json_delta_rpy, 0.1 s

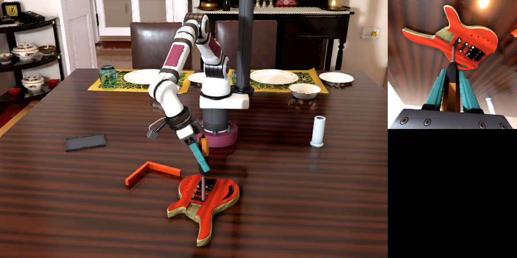R 460 -28 907, -8 42 -90, -99 -17 0, 27. Camera 1430 4 1467, -90 -6 -42, -6 100 -1

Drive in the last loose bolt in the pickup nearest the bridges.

{"arm": {"grip": 0.22}}
